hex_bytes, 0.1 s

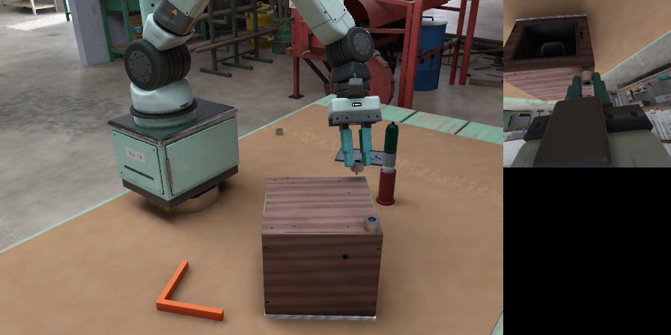R 192 410 834, 3 88 -48, 100 0 6, 25. Camera 634, -2 45 89, 100 4 0

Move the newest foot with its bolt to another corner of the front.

7E8802811800800800FF6
